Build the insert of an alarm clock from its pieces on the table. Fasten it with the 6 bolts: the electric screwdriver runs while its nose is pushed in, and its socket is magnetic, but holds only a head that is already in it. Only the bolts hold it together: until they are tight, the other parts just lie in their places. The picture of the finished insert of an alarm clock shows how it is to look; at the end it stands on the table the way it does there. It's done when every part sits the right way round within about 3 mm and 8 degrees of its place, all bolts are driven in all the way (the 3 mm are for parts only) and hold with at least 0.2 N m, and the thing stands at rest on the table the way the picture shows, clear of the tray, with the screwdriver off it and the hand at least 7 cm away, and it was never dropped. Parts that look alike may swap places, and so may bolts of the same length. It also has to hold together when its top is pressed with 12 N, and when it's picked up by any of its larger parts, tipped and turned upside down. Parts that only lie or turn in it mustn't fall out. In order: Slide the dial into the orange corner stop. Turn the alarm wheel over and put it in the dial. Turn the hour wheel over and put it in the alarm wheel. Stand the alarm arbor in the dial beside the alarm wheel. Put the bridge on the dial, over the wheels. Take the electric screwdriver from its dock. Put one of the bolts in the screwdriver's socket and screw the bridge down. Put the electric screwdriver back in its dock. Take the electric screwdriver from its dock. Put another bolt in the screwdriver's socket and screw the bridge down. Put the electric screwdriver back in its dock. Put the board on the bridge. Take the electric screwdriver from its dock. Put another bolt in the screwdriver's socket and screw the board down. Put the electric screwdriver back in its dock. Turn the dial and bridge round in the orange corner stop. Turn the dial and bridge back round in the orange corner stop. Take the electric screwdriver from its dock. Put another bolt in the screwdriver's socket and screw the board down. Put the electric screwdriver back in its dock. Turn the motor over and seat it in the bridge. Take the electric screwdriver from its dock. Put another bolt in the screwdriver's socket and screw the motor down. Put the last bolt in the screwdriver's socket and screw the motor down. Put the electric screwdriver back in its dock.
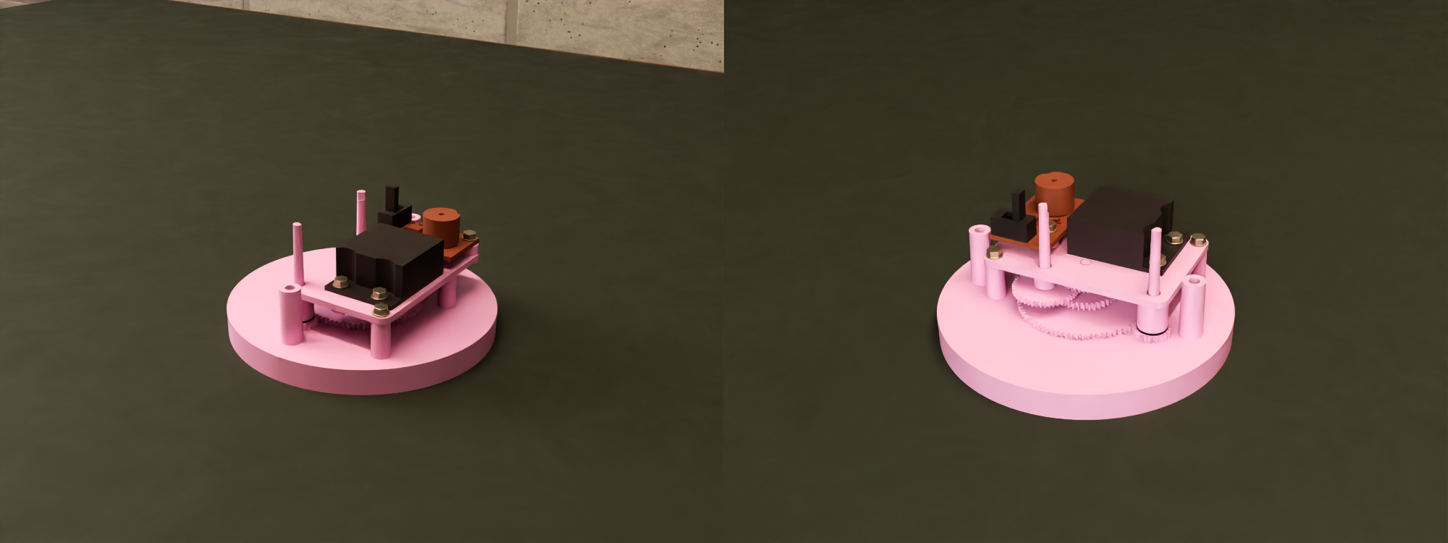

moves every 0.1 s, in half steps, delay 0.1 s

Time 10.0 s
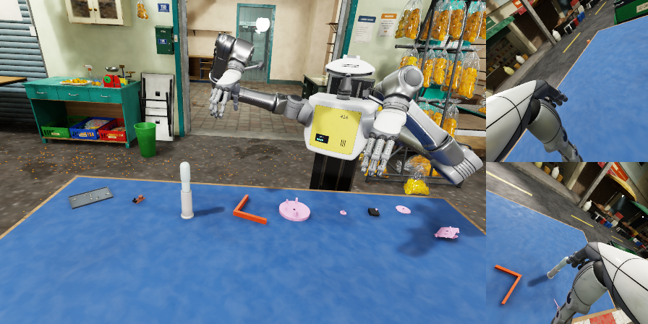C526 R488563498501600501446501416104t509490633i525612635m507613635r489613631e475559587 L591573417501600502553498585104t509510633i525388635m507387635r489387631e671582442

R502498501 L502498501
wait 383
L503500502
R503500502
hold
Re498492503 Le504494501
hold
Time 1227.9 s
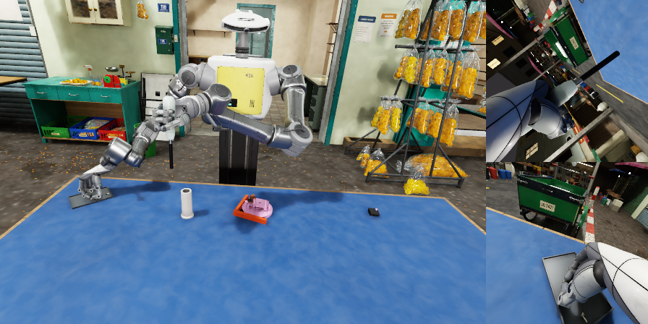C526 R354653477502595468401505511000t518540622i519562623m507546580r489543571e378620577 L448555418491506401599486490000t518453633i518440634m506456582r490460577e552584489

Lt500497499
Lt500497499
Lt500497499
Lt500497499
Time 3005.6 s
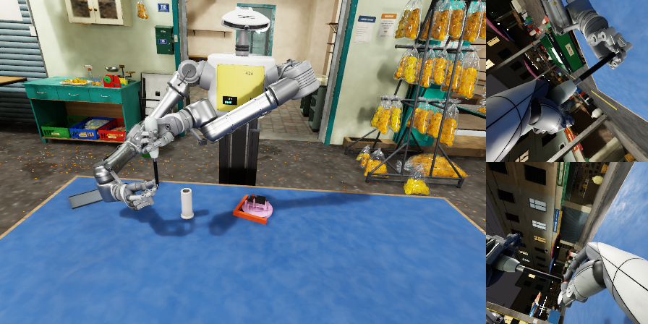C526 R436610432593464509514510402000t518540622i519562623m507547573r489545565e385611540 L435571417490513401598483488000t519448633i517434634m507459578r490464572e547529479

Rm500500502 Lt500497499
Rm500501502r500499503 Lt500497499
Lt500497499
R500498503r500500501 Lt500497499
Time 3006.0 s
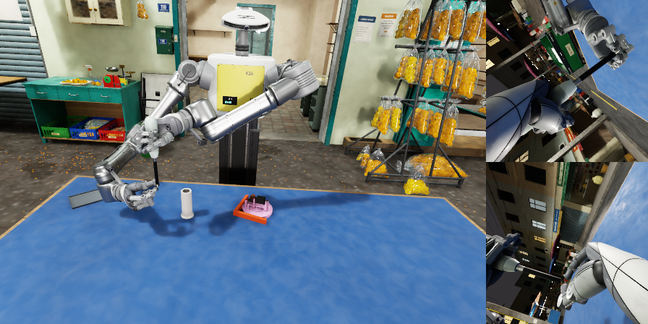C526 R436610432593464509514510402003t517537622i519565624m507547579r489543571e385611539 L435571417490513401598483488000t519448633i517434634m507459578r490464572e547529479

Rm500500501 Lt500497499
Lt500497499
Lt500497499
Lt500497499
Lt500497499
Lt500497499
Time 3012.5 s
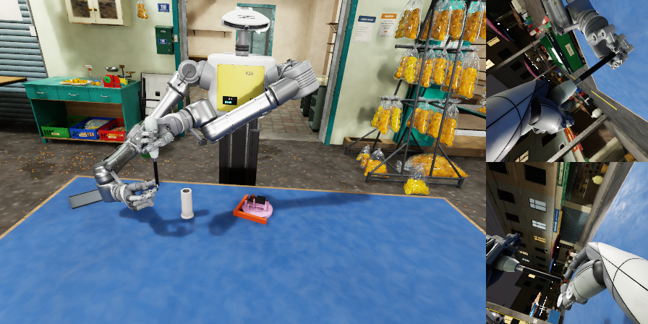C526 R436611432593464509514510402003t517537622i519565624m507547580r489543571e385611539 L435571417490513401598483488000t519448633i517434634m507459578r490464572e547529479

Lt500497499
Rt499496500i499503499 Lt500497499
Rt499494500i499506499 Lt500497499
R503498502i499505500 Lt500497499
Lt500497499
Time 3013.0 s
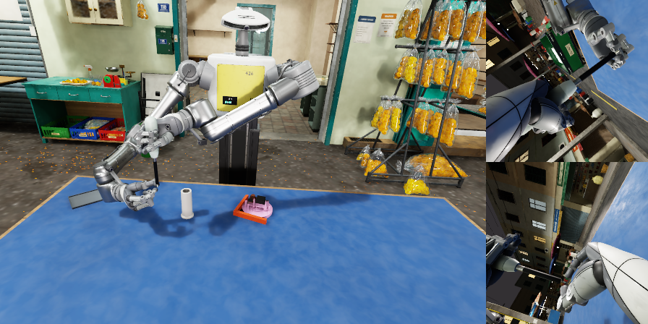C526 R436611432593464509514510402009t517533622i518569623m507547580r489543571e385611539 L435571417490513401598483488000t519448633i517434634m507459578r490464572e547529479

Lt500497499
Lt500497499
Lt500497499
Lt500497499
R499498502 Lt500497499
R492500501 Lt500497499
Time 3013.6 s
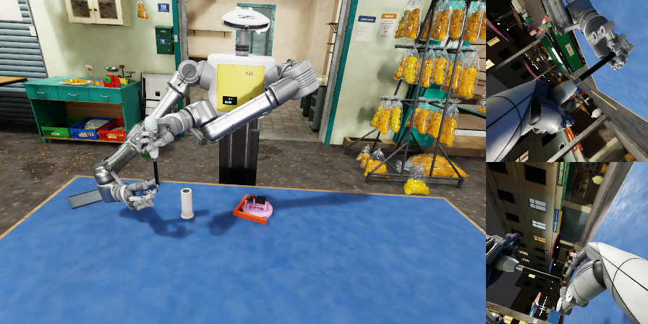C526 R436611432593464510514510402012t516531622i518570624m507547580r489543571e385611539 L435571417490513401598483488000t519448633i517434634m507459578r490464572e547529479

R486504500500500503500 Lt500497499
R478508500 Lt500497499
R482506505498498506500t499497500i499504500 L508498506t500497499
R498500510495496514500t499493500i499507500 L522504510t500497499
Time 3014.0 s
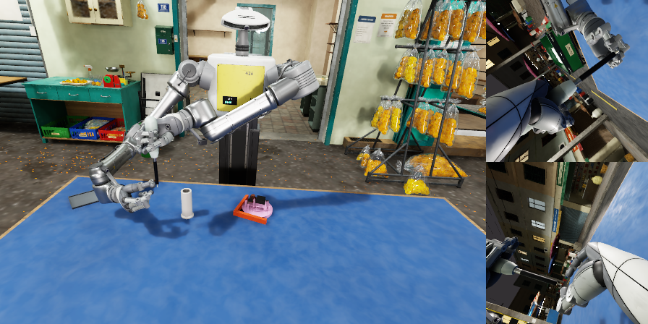C526 R432613432593465509514511402012t516531622i518571624m507547580r489543571e385610539 L435571417490513401598483488000t519448633i517434634m507459578r490464572e547529479

R517492517492494521500t499490500i499510500 L542510520500498500500t500497499
R534488524491492530500t498489502i499510502 L565516526502496501500t500497499
R548484529490492535500t497489505i499511505 L582522533502496501500t500497499e564506499
R553482529489492534500t498489508i500511508 L591528541502496501500t500497499
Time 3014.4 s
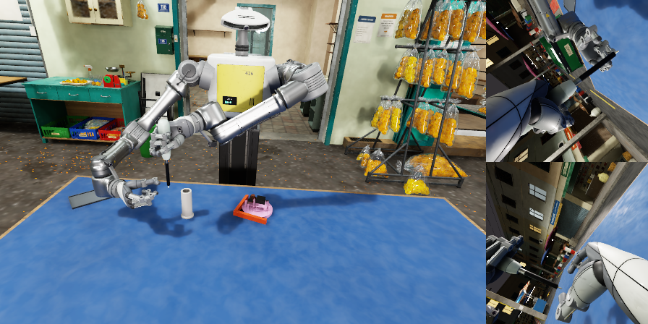C526 R436612436597483516517508402029t515520623i516582625m507547580r489543571e380607540 L446574421492513401598483490000t519448633i517434634m507459578r490464572e555530478

R551486528488492535500 L594530544502494501500t500497499
R552492527489492536500t499495503i500503503 L593528538500494500500t500497499e572512509
R550494526489490536500 L594524534500494500500t500497499
R549500527489490536500t500501500 L596524538503492500500t500497499
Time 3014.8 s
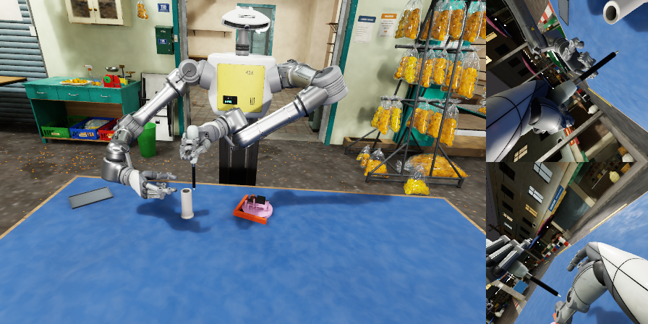C526 R448611442597511522522505403043t512510630i516592632m507547580r489543571e373600541 L465580429495513401598483493000t519448633i517434634m507459578r490464572e572532479

R551504528489492536500t500500501 L596524540t500497499e575512518
R554508528488492535500e479452478 L595526539500494500500t500497499
R554510528489492534500 L594528537500494500500t500497499e572518526
R551512531490492535500e486462471 L597530536502494501500t500497499
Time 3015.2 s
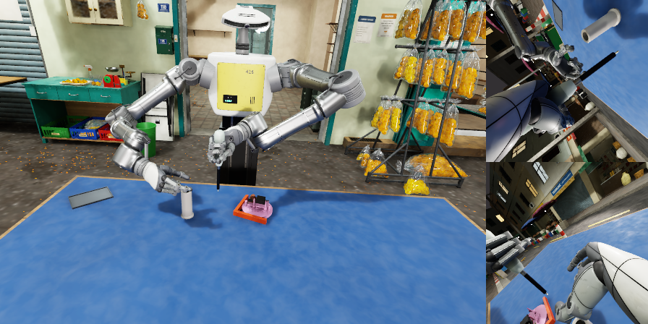C526 R458614447589537526527503404043t512510631i516591632m507547580r489543571e368590538 L486587438499514401599484496000t519448633i517434634m507459578r490464572e589535484

R551506531489490536500 L598524534502494501500t500497499e577512537
R556510532489490536500e502482465 L596532533502492501500t500497499
R558502528488492535500 L591524534t500497499e569512541
R560510530489492536500 L590528539500494500500t500497499
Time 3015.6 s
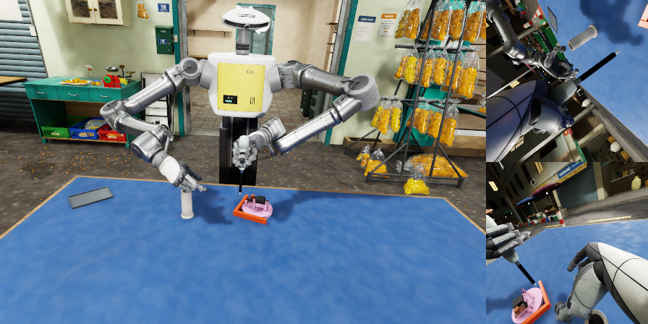C526 R469617454574561529533504406043t512510631i516591632m507547580r489543571e366582532 L506593445503514401599485501000t519448633i517434634m507459578r490464572e606539492

R559506527489490536500 L590520539500494500500t500497499
R557510527488492535500 L586524538503494500500t500497499e562504551
R557510527488492535500 L570528532t500497499
R558510528490490535500 L550530523500496500500t500497499
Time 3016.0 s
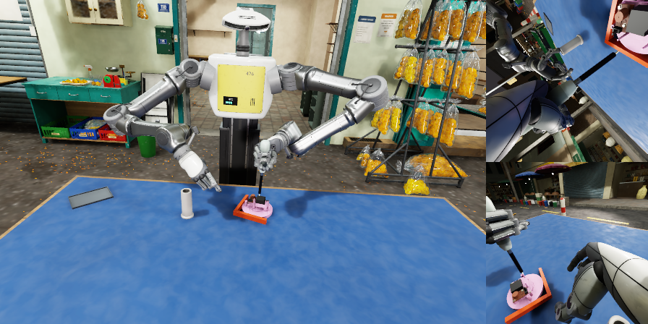C526 R480620459553581526538505407043t512510631i516591632m507547580r489543571e372585525 L525598452506514401599485504000t519448633i517434634m507459578r490464572e621541503

R558512528490490535500 L530526513t500497499
R557518530488492535500 L511520508t500497499e500506503
R558526533488492535500 L501510506t500497499
R558532533489490536500 L498502503t500497499
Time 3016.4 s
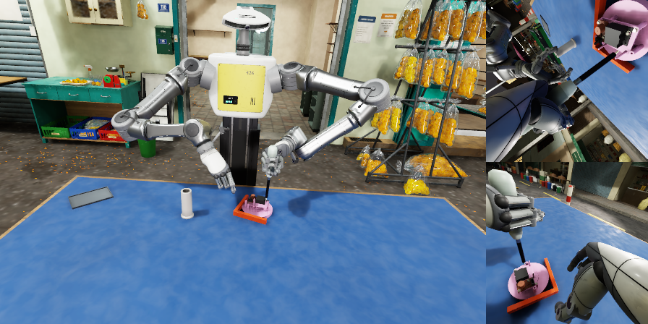C526 R492624465528593522542509409043t512510631i516591632m507547580r489543571e384587515 L530603455507514401599485505000t519448633i517434634m507459578r490464572e625544508

R556538532490490535500 Lt500497499
R555536529489490534500 Lt500497499
R545538527491492530500 Lt500497499
R532540520494494523500 Lt500497499
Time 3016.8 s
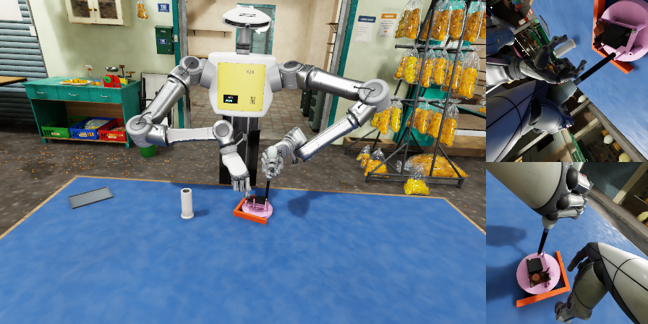C526 R503633471502599516545513412043t512510631i516591632m507547580r489543571e402590506 L530604455508514401599485506000t519448633i517434634m507459578r490464572e625544507

R520534514495496514500e536514486 Lt500497499
R508528506 Lt500497499
R500520503 Lt500497499
R499508502 Lt500497499
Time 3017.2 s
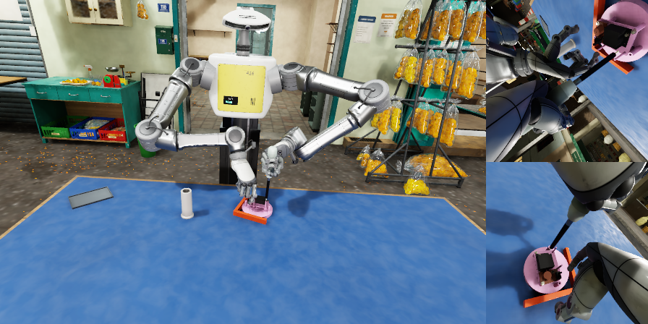C526 R507640473493599513546515412043t512510631i516591632m507547580r489543571e411593503 L530604455508514401599485505000t519448633i517434634m507459578r490464572e625545507

Lt500497499
Lt500497499
Lt500497499
Lt500497499
Lt500497499
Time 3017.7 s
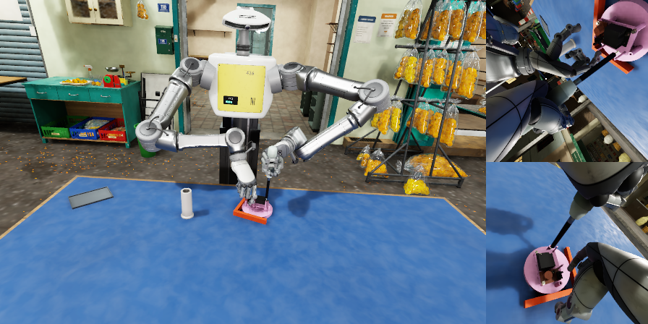C526 R507641473493599513546515412043t512510631i516591632m507547580r489543571e411593503 L530604455508514401599485505000t519448633i517434634m507459578r490464572e625545507

Lt500497499
Lt500497499
Lt500497499
Lt500497499
Lt500497499
Lt500497499
Lt500497499
Lt500497499
Lt500497499
Lt500497499
Lt500497499
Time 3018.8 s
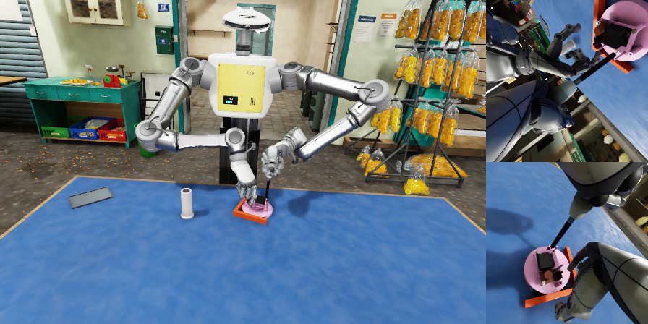C526 R507641473493599513546515412043t512510631i516591632m507547580r489543571e411593503 L530604455508514401599485505000t519448633i517434634m507459578r490464572e625545507

Lt500497499
Lt500497499
Lt500497499
Lt500497499
Lt500497499
Lt500497499
Lt500497499
Lt500497499
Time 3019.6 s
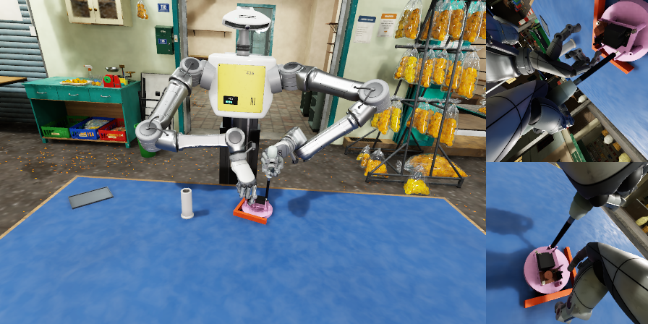C526 R507641473493599513546515412043t512510631i516591632m507547580r489543571e411593503 L530604455508514401599485505000t519448633i517434634m507459578r490464572e625545507

Lt500497499
Lt500497499
Lt500497499
Lt500497499
Lt500497499
Lt500497499
Lt500497499
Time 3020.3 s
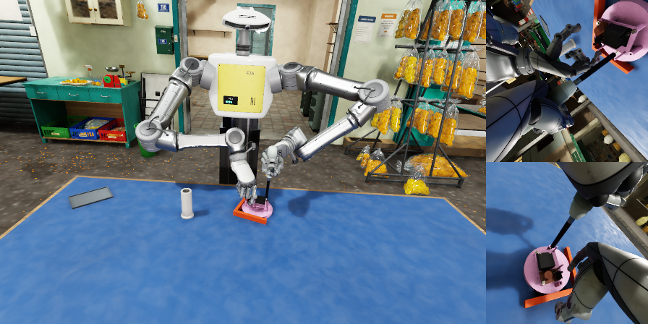C526 R507641473493599513546515412043t512510631i516591632m507547580r489543571e411593503 L530604455508514401599485505000t519448633i517434634m507459578r490464572e625545507

Lt500497499
Lt500497499
Lt500497499
Lt500497499
Lt500497499
Lt500497499
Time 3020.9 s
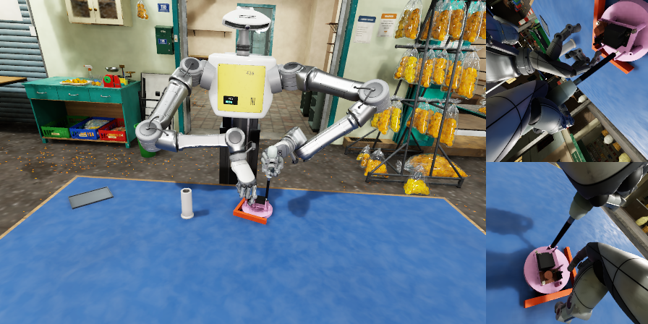C526 R507641473493599513546515412043t512510631i516591632m507547580r489543571e411593503 L530604455508514401599485505000t519448633i517434634m507459578r490464572e625545507

Lt500497499
Lt500497499
Lt500497499
Lt500497499
Lt500497499
Lt500497499
Lt500497499
Lt500497499
Lt500497499
Lt500497499
Lt500497499
Lt500497499
Lt500497499
Lt500497499
Lt500497499
Lt500497499
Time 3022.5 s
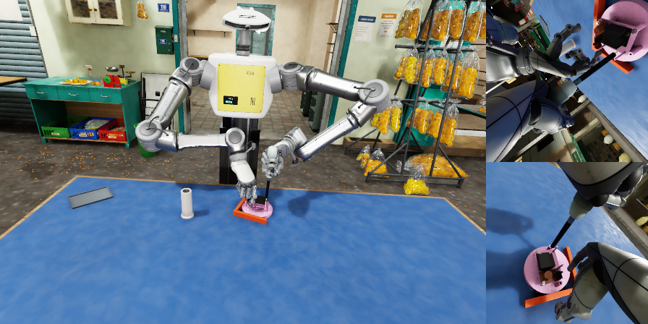C526 R507641473493599513546515412043t512510631i516591632m507547580r489543571e411593503 L530604455508514401599485505000t519448633i517434634m507459578r490464572e625545507

Lt500497499
Lt500497499
Lt500497499
Lt500497499
Lt500497499
Lt500497499
Lt500497499
Lt500497499
Lt500497499
Lt500497499
Lt500497499
Lt500497499
Lt500497499
Lt500497499
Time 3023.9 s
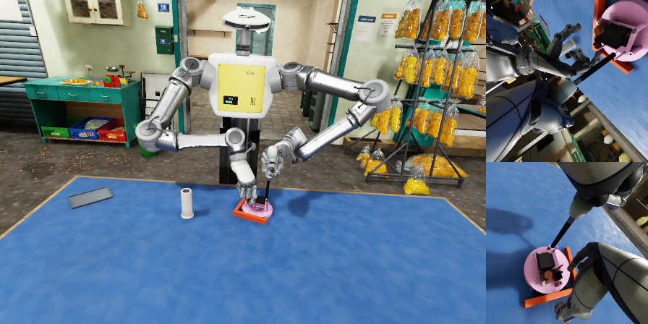C526 R507641473493599513546515412043t512510631i516591632m507547580r489543571e411593503 L530604455508514401599485505000t519448633i517434634m507459578r490464572e625545507

Lt500497499
Lt500497499
Lt500497499
Lt500497499
Lt500497499
Lt500497499
Lt500497499
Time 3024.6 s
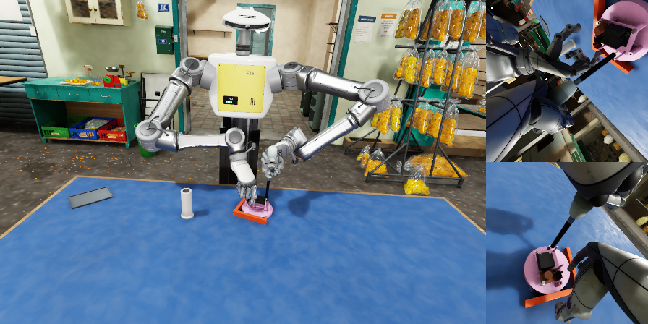C526 R507641473493599513546515412043t512510631i516591632m507547580r489543571e411593503 L530604455508514401599485505000t519448633i517434634m507459578r490464572e625545507

Lt500497499
Lt500497499
Lt500497499
Lt500497499
Lt500497499
Lt500497499
Lt500497499
Lt500497499
Lt500497499
Lt500497499
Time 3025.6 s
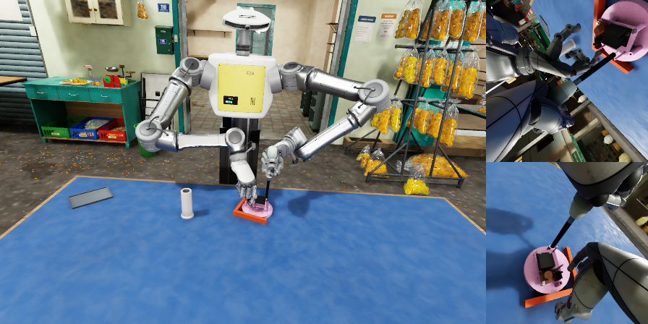C526 R507641473493599513546515412043t512510631i516591632m507547580r489543571e411593503 L530604455508514401599485505000t519448633i517434634m507459578r490464572e625545507

Lt500497499
Lt500497499
Lt500497499
Lt500497499
Lt500497499
Lt500497499
Lt500497499
Lt500497499
Lt500497499
Lt500497499
L497498505t500497499
L497500508t500497499
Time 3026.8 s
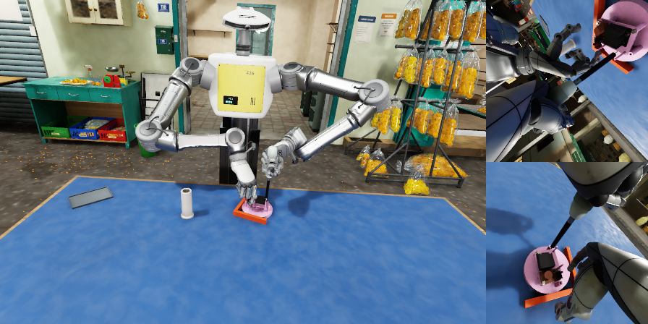C526 R507641473493599513546515412043t512510631i516591632m507547580r489543571e411593503 L530604455508514401599485505000t519448633i517434634m507459578r490464572e625545507

L497502508t500497499
L497504505t500497499
L498506503t500497499
L499506502t500497499
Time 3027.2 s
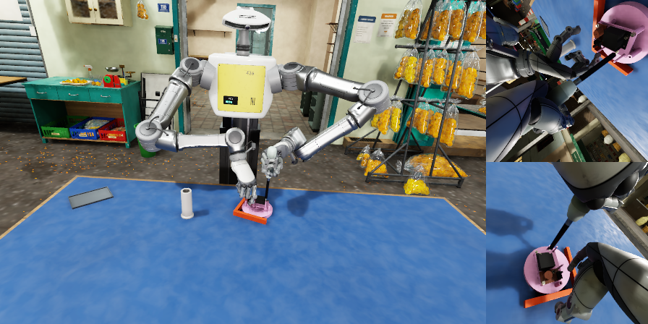C526 R507641473493599513546515412043t512510631i516591632m507547580r489543571e411593503 L530605456508514401599485505000t519448633i517434634m507459578r490464572e625546507

L499506502t500497499
L496506502t500497499
L496506502t500497499
L496506502t500497499
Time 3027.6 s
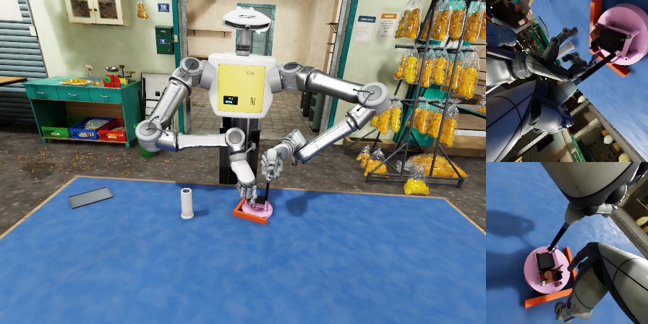C526 R507641473493599513546515412043t512510631i516591632m507547580r489543571e411593503 L530607455508514401599485505000t519448633i517434634m507459578r490464572e625547507

L498504503t500497499
L498500503t500497499
Lt500497499
Lt500497499
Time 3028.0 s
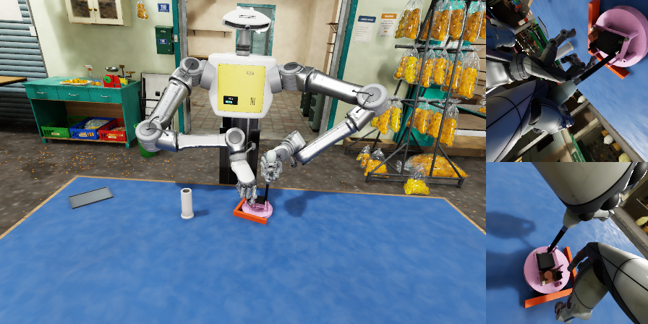C526 R507641473493599513546515412043t512510631i516591632m507547580r489543571e411593503 L530608456508514401599485505000t519448633i517434634m507459578r490464572e624548507

Lt500497499
Lt500497499
Lt500497499
Lt500497499
Lt500497499
Lt500497499
Lt500497499
Lt500497499
Lt500497499
Lt500497499
Lt500497499
Lt500497499
Lt500497499
Lt500497499
Lt500497499
Lt500497499
Lt500497499
Lt500497499
Lt500497499
L498498503t500497499
L497496505t500497499
L497496505t500497499
Lt500497499
Lt500497499
Lt500497499
Lt500497499
Lt500497499
Lt500497499
Lt500497499
Lt500497499
Lt500497499
Lt500497499
Lt500497499
Lt500497499
Lt500497499
Lt500497499
Lt500497499
Lt500497499
Lt500497499
Lt500497499
Lt500497499
Lt500497499
Lt500497499
Lt500497499
Lt500497499
Lt500497499
Lt500497499
Lt500497499
Lt500497499
Lt500497499
Lt500497499
L499498502t500497499
Lt500497499
L499496502t500497499
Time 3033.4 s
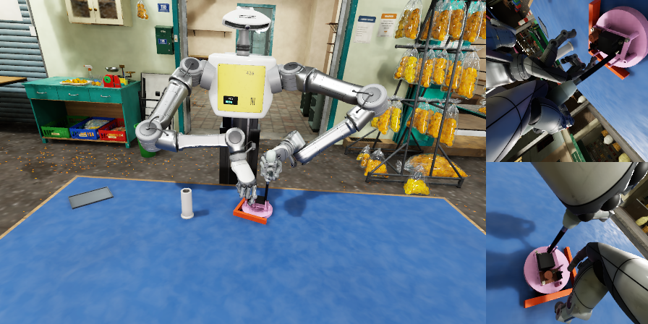C526 R507641473493599513546515412043t512510631i516591632m507547580r489543571e411593503 L530608456508514401599485505000t519448633i517434634m507459578r490464572e624549507

Lt500497499
Lt500497499
Lt500497499
Lt500497499
Lt500497499
Lt500497499
Lt500497499
Lt500497499
Lt500497499
Lt500497499
Lt500497499
Lt500497499
Lt500497499
Lt500497499
Lt500497499
Lt500497499
Lt500497499
Lt500497499
Lt500497499
Lt500497499
Lt500497499
Lt500497499
Lt500497499
Lt500497499
Lt500497499
Lt500497499
L498500503t500497499e496494495
Lt500497499
L500500503t500497499
L500500503t500497499
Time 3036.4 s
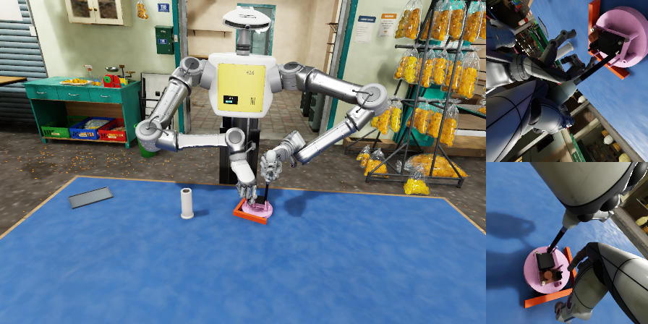C526 R507641473493599513546515412043t512510631i516591632m507547580r489543571e411593503 L530608456507514401599485505000t519448633i517434634m507459578r490464572e624548506

Lt500497499
L498498503t500497499
Lt500497499
Lt500497499
Lt500497499
Lt500497499
Lt500497499
L498498503t500497499
Lt500497499
Lt500497499
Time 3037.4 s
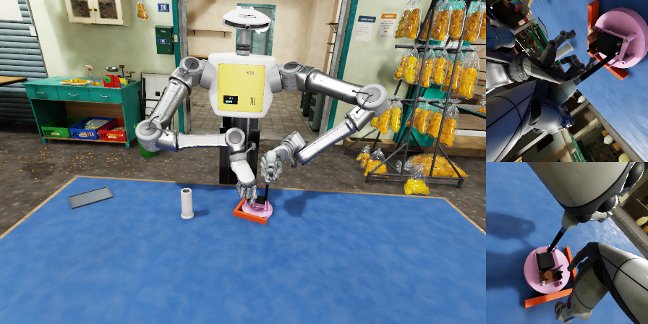C526 R507641473493599513546515412043t512510631i516591632m507547580r489543571e411593503 L530609456508514401599485506000t519448633i517434634m507459578r490464572e624548507

Lt500497499
Lt500497499
Lt500497499
Lt500497499
Lt500497499
Lt500497499
Lt500497499
Lt500497499
Lt500497499
Lt500497499
Lt500497499
Lt500497499
Lt500497499
Lt500497499
Lt500497499
Lt500497499
Lt500497499
Lt500497499
Lt500497499
Lt500497499
Lt500497499
Lt500497499
Lt500497499
Lt500497499
Lt500497499
Lt500497499
Lt500497499
Lt500497499
Lt500497499
Lt500497499
Lt500497499
Lt500497499
Lt500497499
Lt500497499
Lt500497499
Lt500497499
L499498502t500497499
L499500502t500497499
Lt500497499
L499500502t500497499
Lt500497499
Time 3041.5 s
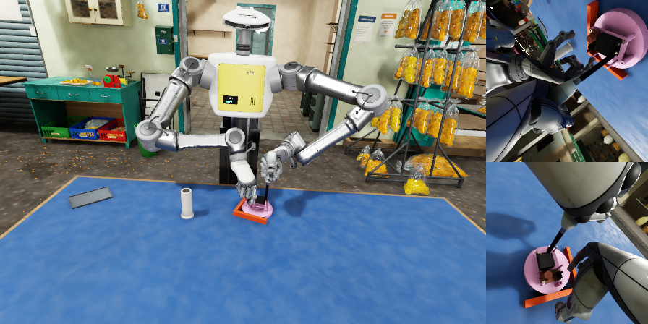C526 R507641473493599513546515412043t512510631i516591632m507547580r489543571e411593503 L530609456508514401599485506000t519448633i517434634m507459578r490464572e624549507

L498498503t500497499
L498498503t500497499
L498500503t500497499
Lt500497499
Lt500497499
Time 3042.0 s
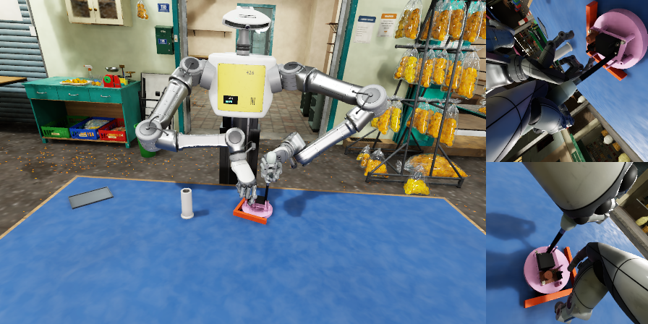C526 R507641473493599513546515412043t512510631i516591632m507547580r489543571e411593503 L530610456508514401599485506000t519448633i517434634m507459578r491464572e624549507

Lt500497499
Lt500497499
Lt500497499
Lt500497499
Lt500497499
Lt500497499
Lt500497499
Lt500497499
Lt500497499
Lt500497499
Lt500497499
Lt500497499
Lt500497499
Lt500497499
Lt500497499
Lt500497499
Lt500497499
Lt500497499
Lt500497499
Lt500497499
Lt500497499
Lt500497499
Lt500497499
Lt500497499
Lt500497499
Lt500497499
Lt500497499
Lt500497499
Lt500497499
Lt500497499
Lt500497499
Lt500497499
Lt500497499
Lt500497499
Lt500497499
Lt500497499
Lt500497499
Lt500497499
Lt500497499
Lt500497499
Lt500497499
Lt500497499
Lt500497499
Lt500497499
Lt500497499
Lt500497499
Lt500497499
Lt500497499
Lt500497499
Lt500497499
Lt500497499
Lt500497499
Lt500497499
Lt500497499
Lt500497499
Lt500497499
Lt500497499
Lt500497499
Lt500497499
Lt500497499
Lt500497499
Lt500497499
Lt500497499
Lt500497499
Lt500497499
Lt500497499
Lt500497499
Lt500497499
Lt500497499
Lt500497499
Lt500497499
Lt500497499
Lt500497499
Lt500497499
Lt500497499
Lt500497499
Lt500497499
Lt500497499
Lt500497499
Lt500497499
Lt500497499
Lt500497499
Lt500497499
Lt500497499
Lt500497499
Lt500497499
Lt500497499
Lt500497499
Lt500497499
Lt500497499
Lt500497499
Lt500497499
Lt500497499
Lt500497499
Lt500497499
Lt500497499
Lt500497499
Lt500497499
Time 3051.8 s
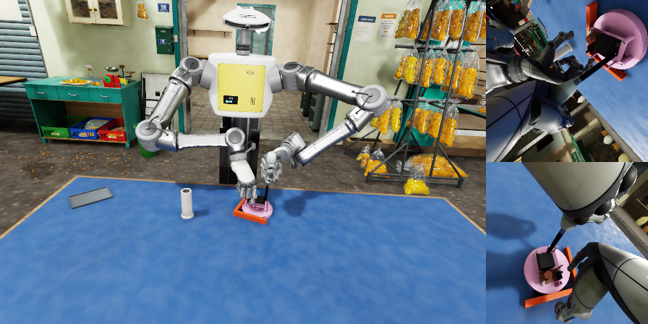C526 R507641473493599513546515412043t512510631i516591632m507547580r489543571e411593503 L530610456508514401599485505000t519448633i517434634m507459578r491464572e624549507

Lt500497499
Lt500497499
Lt500497499
Lt500497499
Lt500497499
Lt500497499
Lt500497499
Lt500497499
Lt500497499
Lt500497499
Lt500497499
Lt500497499
Lt500497499
Lt500497499
Lt500497499
Lt500497499
Lt500497499
Lt500497499
Lt500497499
Lt500497499
Lt500497499
Lt500497499
Lt500497499
Lt500497499
Lt500497499
Lt500497499
Lt500497499
Lt500497499
Lt500497499
Lt500497499
Lt500497499
Lt500497499
L499502502t500497499
L499504502t500497499
L498506503t500497499
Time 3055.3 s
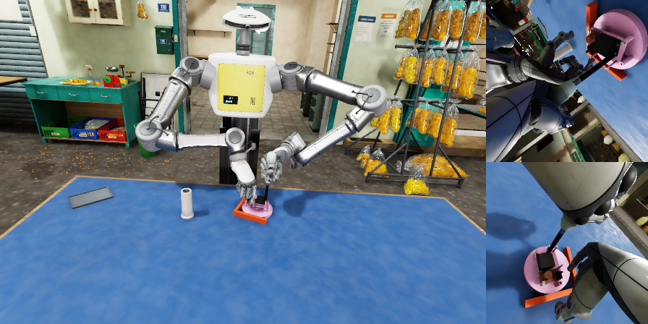C526 R507641473493599513546515412043t512510631i516591632m507547580r489543571e411593503 L530610456508514401599485505000t519448633i517434634m507459578r490464572e624549507

L499506502t500497499
L499506502t500497499
L499506502t500497499
L499506502t500497499
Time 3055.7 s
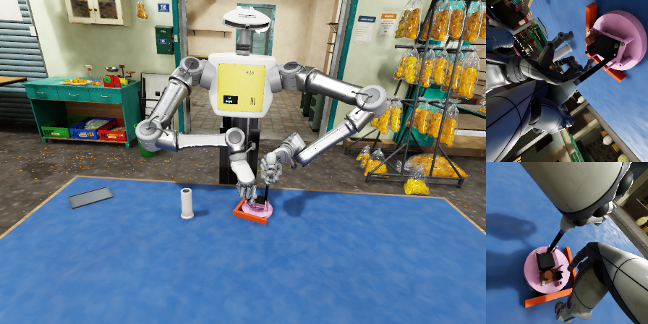C526 R507641473493599513546515412043t512510631i516591632m507547580r489543571e411593503 L530611456507515401599485505000t519448633i517434634m507459578r490464572e624550507

L499506502t500497499
Lt500497499
L499504502498500499500t500497499
Lt500497499
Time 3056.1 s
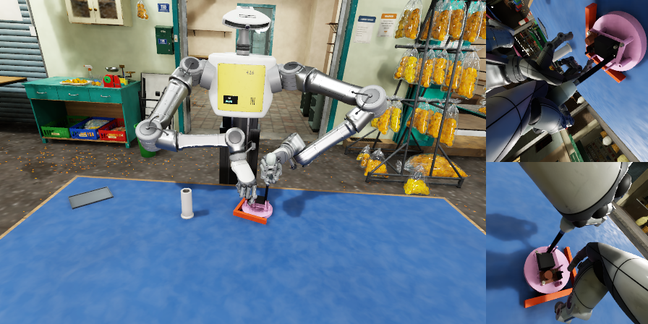C526 R507641473493599513546515412043t512510631i516591632m507547580r489543571e411593503 L530611456507515401599485505000t519448633i517434634m507459578r490464572e624550507

L499506504t500497499
Lt500497499
L500504503t500497499
Lt500497499
